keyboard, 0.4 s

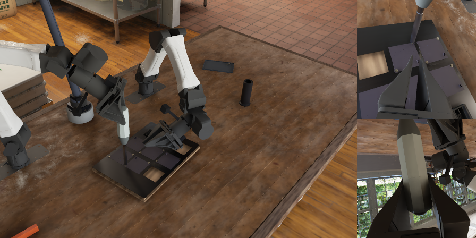R -141 669 882, 79 61 -5, 6 0 100, 34. L -75 798 926, -76 50 -41, -48 -2 87, 12. Camera 883, 2 60 80, 100 -4 0

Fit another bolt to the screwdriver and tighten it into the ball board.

R> a1 r1 x10
